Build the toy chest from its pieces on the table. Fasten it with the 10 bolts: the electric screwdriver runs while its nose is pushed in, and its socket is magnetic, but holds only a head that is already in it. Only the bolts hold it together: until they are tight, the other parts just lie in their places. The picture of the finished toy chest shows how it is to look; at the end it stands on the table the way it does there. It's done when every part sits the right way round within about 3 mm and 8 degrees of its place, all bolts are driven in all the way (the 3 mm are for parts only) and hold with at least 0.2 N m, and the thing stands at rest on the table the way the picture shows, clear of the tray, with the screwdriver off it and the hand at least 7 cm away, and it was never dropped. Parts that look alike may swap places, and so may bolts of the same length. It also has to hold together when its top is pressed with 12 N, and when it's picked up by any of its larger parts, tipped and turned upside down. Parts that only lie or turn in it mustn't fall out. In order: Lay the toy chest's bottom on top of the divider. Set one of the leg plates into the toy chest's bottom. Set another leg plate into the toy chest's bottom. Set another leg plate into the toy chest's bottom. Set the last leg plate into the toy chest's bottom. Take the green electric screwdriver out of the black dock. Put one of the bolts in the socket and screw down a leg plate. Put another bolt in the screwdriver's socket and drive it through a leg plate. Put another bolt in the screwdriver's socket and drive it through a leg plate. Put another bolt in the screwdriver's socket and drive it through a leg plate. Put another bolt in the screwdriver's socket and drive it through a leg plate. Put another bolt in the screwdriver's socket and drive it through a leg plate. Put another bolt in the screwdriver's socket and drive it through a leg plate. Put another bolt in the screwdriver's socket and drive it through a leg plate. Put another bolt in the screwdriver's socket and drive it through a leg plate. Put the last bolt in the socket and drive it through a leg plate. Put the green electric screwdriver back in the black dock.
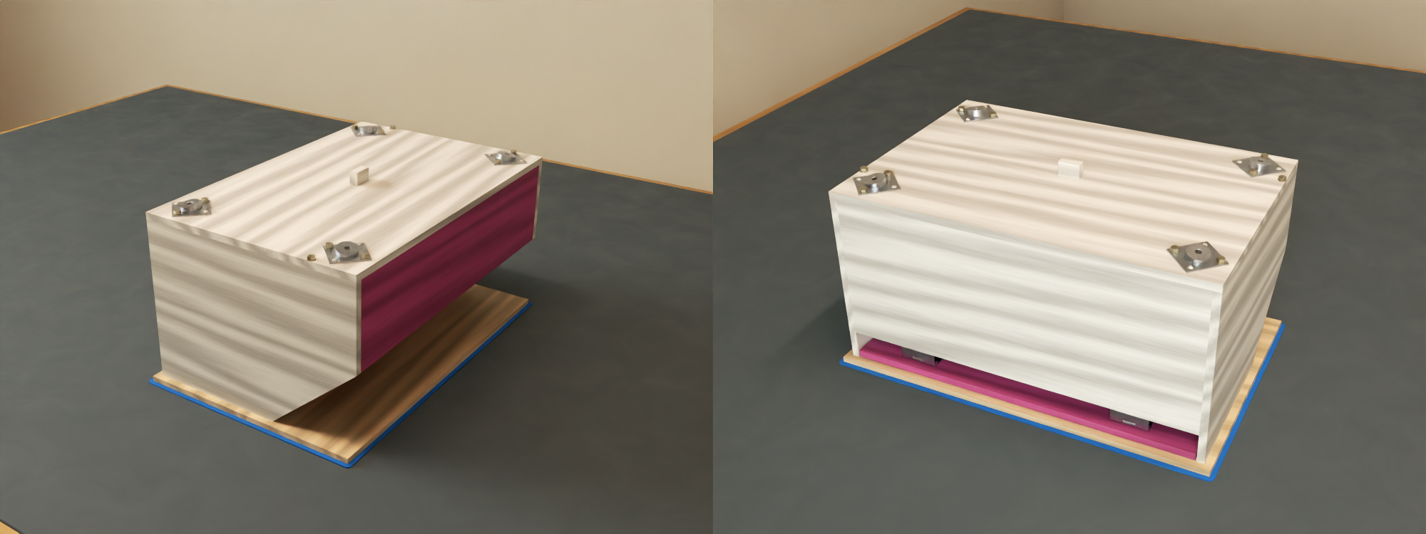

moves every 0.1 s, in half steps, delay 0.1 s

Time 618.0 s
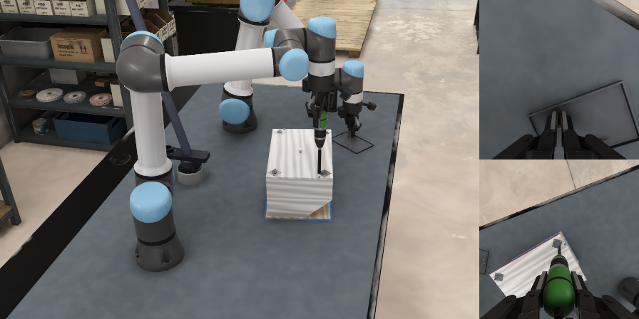C532 R550703619500600500440500420035 L598784740501600505524505403006

R500510500
L503502501
L503504501
hold
hold
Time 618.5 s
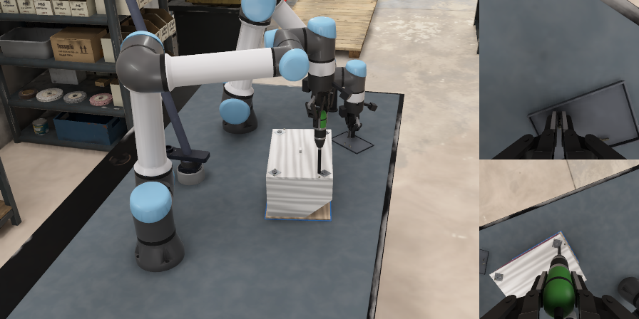C532 R550703619500600500439500421035 L598784740499600504524505403006

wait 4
L503504501500500500494
hold
hold
hold
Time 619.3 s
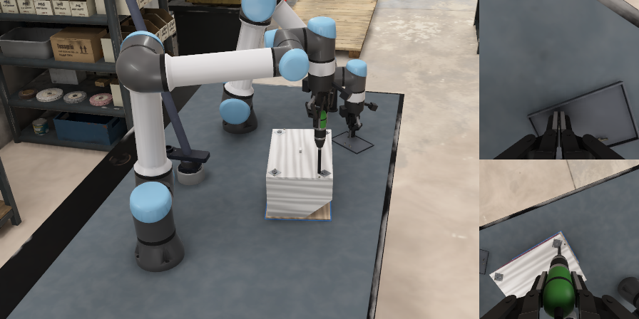C532 R550703619500600500439500421035 L598784740499600504524504403001

hold
L498510501
hold
hold
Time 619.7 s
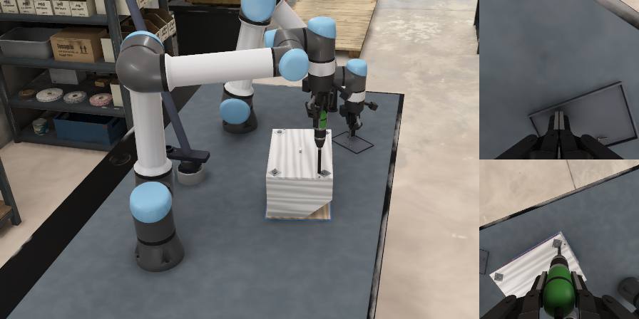C532 R550703619500600500439500421035 L598783740499600504524504403000

hold
hold
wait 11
L498510501502500499514
L498510501502500499504
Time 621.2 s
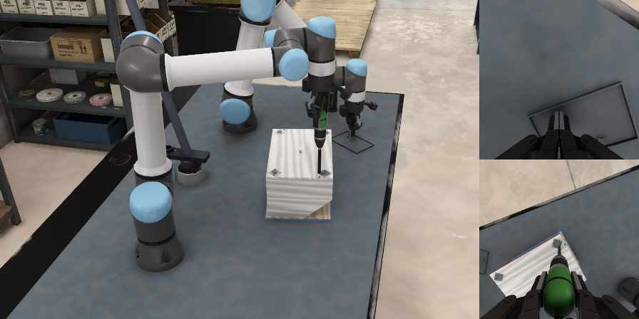C532 R550703619500600500439500421035 L598784740499600504524504403015

hold
L499506498497500499500
hold
hold
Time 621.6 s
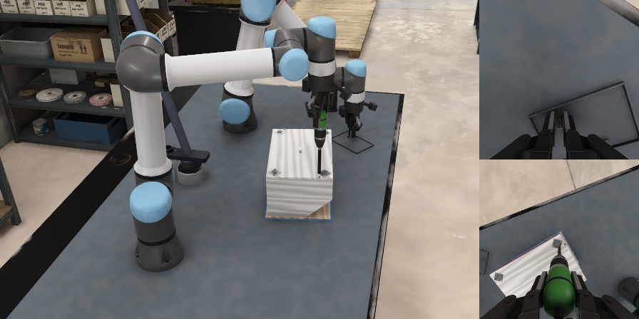C532 R550703619500600500439500421035 L598784740500600505524505403010

L499500498
L499492498
L500482500
L502472499
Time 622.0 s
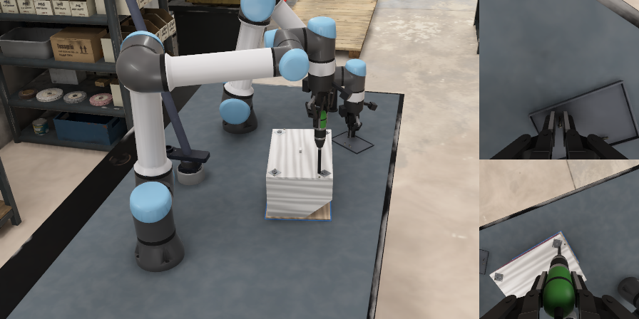C532 R550703619500600500439500421035 L598782740500600504524504403010

L502472499
L502478499
L502488499
L500496500
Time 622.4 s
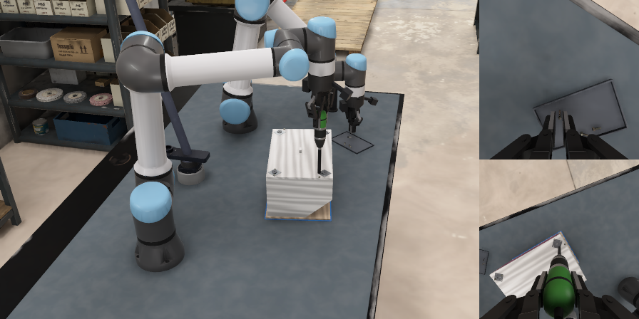C532 R550703619500600500439500421035 L598777740500600504524504403010

hold
hold
hold
hold
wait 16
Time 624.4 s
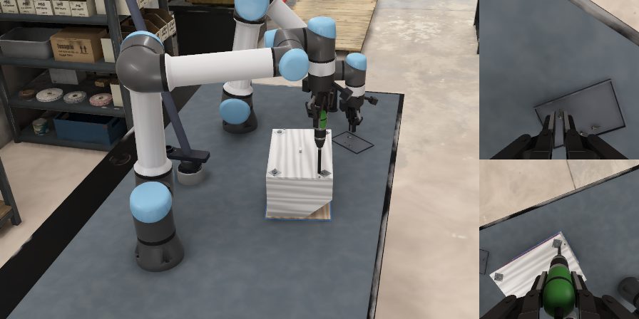C532 R550703619500600500439500421035 L598777740500600504524504403010

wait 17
L500502500
L500508500496500500500
L500516500493498499505
L500524500490498498500
L500524500489500496495
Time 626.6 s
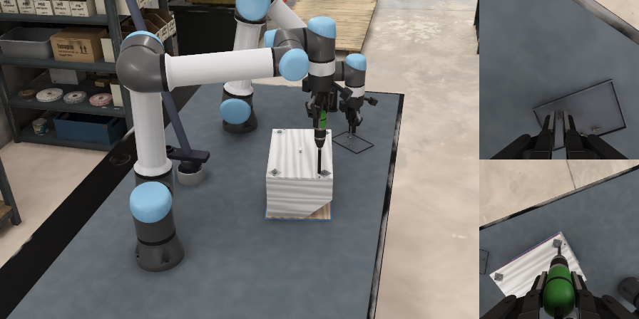C532 R550703619500600500439500421035 L598780740500600501525501403015

L500520500
L500512500497500499500
L500508500
hold
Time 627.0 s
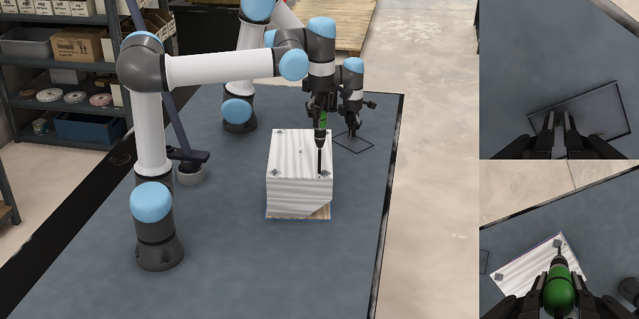C532 R550703619500600500439500421035 L598784740501600497524496403011

hold
L500500500
L500500500500500500496
hold
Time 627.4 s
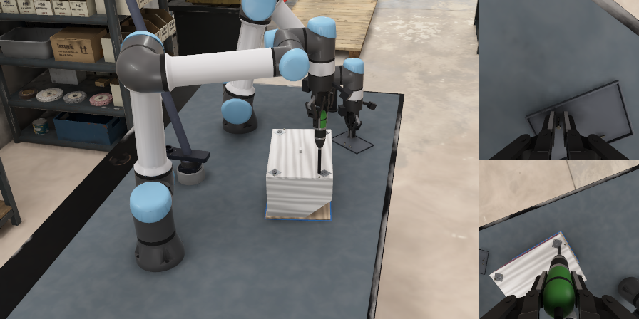C532 R550703619500600500439500421035 L598784740501600497524496403011

hold
hold
hold
L500502500
L500504500
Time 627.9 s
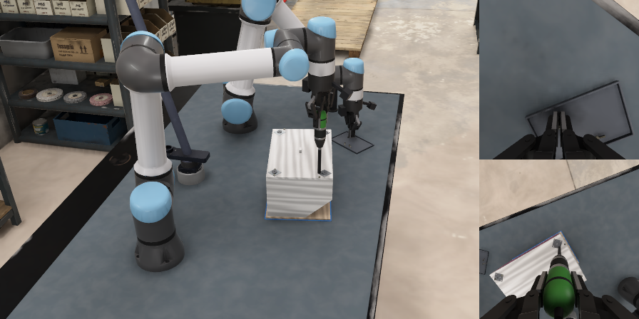C532 R550703619500600500439500421035 L598784740501600497524496403003

hold
hold
hold
hold
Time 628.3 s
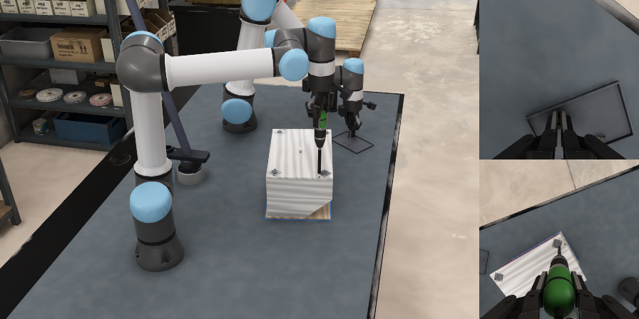C532 R550703619500600500439500421035 L598784740501600497524496403004

hold
hold
hold
hold
L500504500500500500495
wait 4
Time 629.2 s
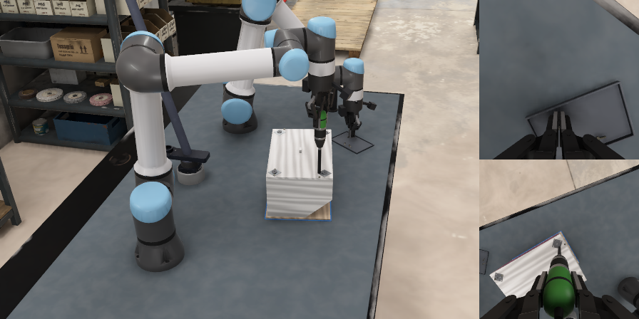C532 R550703619500600500439500421035 L598784740501600497524497403001

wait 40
L499502498
R500506500 L497490497496498502500
R500502500 L494476492494496505500
R500494500 L487456482486492513500
R499488498 L478440473479486521500
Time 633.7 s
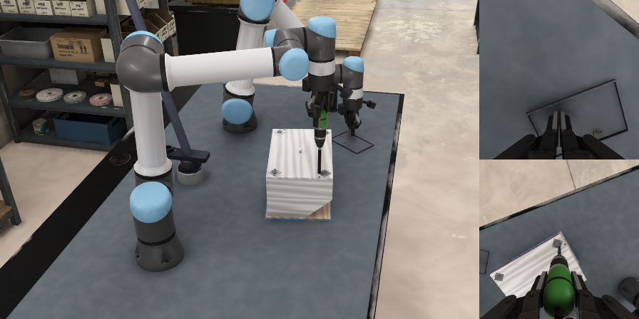C532 R550702619500600500439500421035 L597781739499600493527494404001

R499484498 L465426459468482530500
R500478500 L455420446461478540500
R501478506 L451422437458476546500
R500480513500498500500 L447426430456474552500
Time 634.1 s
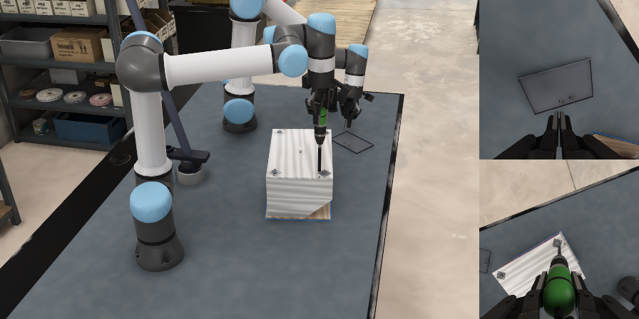C532 R550699619500600500439500421035 L589765729479593469543480412001

R500474529500492500500 L443432425457476555500
R498468543500488500500 L438436423459480559500
R495466560500482500500 L433444418460482561500
R494466573502474499500 L430448416462484560500
